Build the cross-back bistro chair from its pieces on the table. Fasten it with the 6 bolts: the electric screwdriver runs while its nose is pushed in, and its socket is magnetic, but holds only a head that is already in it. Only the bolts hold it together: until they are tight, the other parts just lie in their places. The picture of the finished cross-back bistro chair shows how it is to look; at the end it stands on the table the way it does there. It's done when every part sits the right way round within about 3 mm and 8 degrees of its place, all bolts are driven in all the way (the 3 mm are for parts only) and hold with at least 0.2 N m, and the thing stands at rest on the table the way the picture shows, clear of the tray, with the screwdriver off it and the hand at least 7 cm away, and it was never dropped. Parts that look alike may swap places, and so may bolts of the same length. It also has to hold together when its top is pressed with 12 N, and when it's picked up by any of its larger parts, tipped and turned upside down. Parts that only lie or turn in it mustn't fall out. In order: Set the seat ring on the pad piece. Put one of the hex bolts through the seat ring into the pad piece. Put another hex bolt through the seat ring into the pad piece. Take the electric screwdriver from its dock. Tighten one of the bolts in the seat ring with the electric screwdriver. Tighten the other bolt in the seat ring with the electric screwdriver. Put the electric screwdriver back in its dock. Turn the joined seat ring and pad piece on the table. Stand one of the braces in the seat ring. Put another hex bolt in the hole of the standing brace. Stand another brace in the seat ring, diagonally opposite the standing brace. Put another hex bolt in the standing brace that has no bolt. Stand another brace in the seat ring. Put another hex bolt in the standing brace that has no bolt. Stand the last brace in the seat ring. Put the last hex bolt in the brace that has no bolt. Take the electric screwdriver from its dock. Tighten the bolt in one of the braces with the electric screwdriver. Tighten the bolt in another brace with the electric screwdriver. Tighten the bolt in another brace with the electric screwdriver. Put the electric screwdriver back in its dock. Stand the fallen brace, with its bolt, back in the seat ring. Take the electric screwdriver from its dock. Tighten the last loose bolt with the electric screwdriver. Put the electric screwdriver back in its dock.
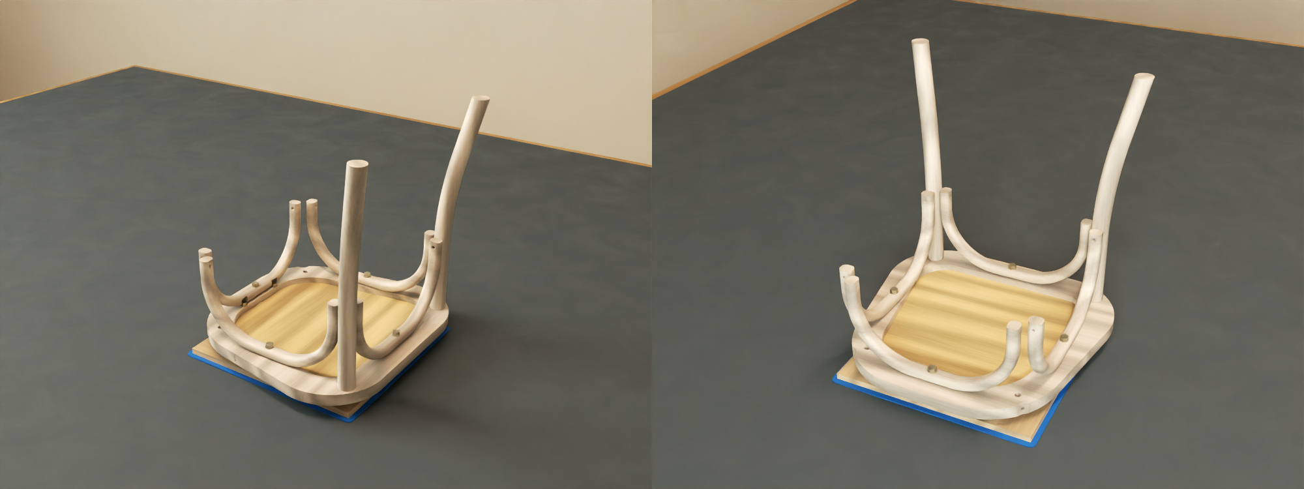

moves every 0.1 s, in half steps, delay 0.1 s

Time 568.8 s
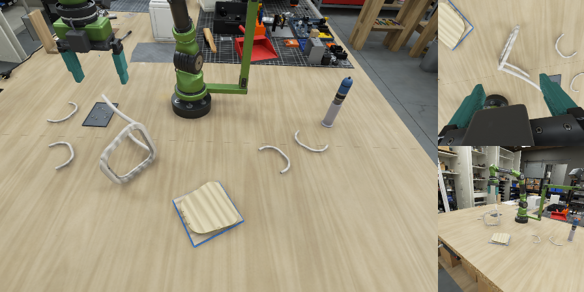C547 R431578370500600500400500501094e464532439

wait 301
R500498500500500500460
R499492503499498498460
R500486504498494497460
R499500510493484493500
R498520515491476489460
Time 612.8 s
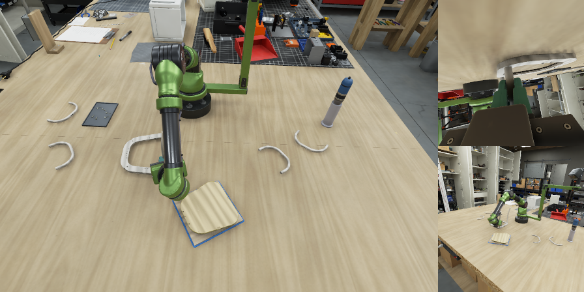C547 R457651371471554579406500465012e468572386

hold
hold
hold
hold
R500502500500500500531
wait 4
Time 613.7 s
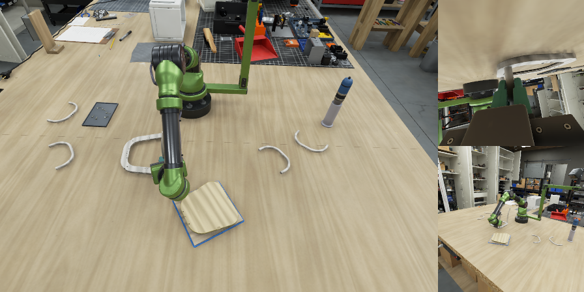C547 R457651371471553579406500465019e468572386

hold
hold
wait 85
R503494493
R507486481
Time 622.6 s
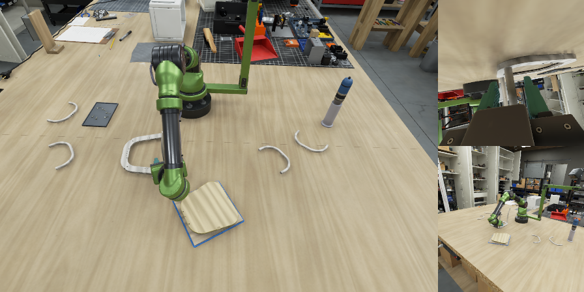C547 R457652371471553579406500465043e468572386

R512472467
R515458456
R517458445503492501500
R522472437504478502500
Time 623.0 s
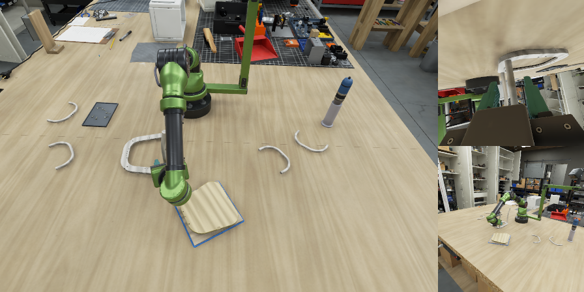C547 R460646364471553579406500466043e472574385

R527488453505470504500
R531494481508466505500
R530494519508466505500
R529496555508466505500e505438527
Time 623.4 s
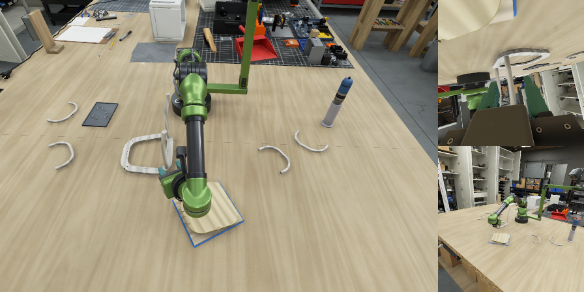C547 R465642355455550574415499448043e484581383

R525496579508470505500
R517496588508474505500
R511496594505480504500
R508500596504484502500e484450531
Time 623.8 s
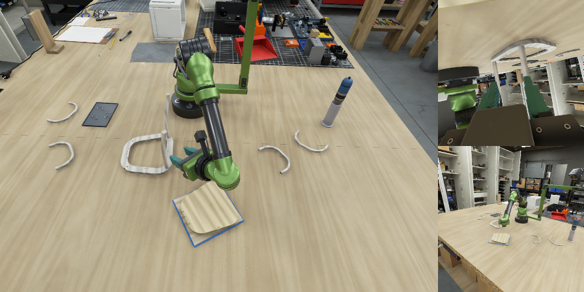C547 R470641370437544564429500429043e484567390

R492508594504488502500
R471518586504494502500
R461524569
R457526552500500500500
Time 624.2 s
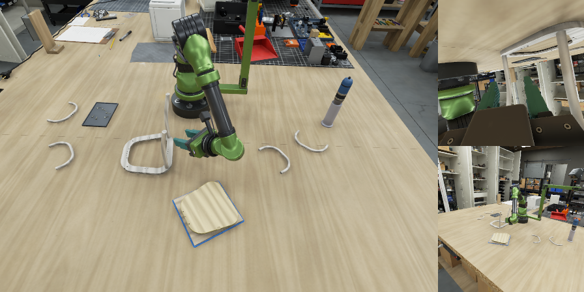C547 R468642390429541558437500422043e480558396

R463522535
R474514523
R485508514
R491504508
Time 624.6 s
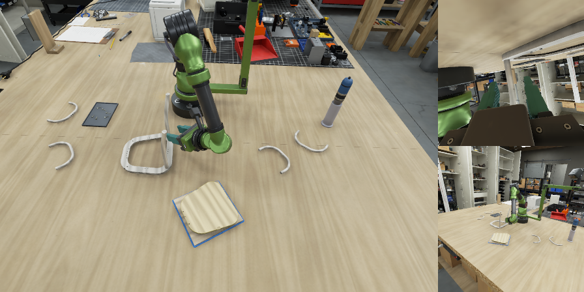C547 R461647398429541557437500422043e476557396

hold
R498500501
hold
hold
hold
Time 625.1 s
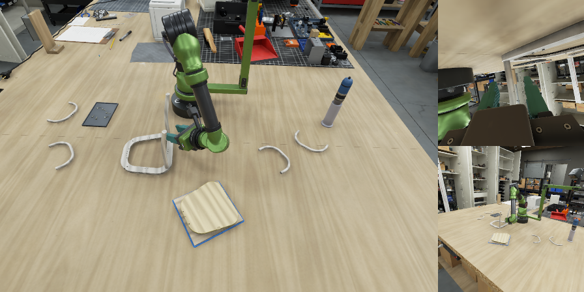C547 R460647399429541558437500422043e475557396

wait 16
R498500501
R494504506
R489506512
R483508518
R481510519
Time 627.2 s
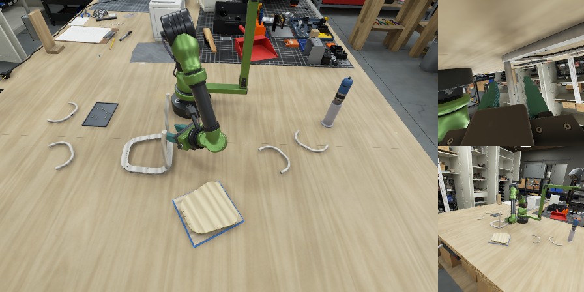C547 R458648401429541558437500422043e474557396

R483510518
R486510516
R490508514
R492504510
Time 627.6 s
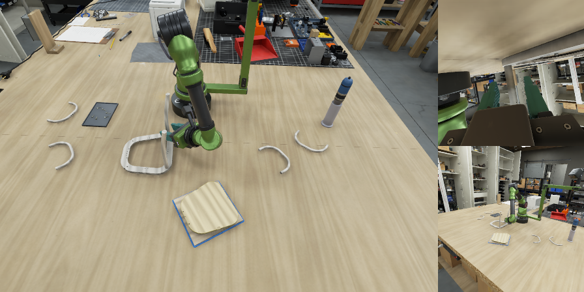C547 R454651405429541558437500422043e472557396

R494502506e487502498
R495502503
hold
hold
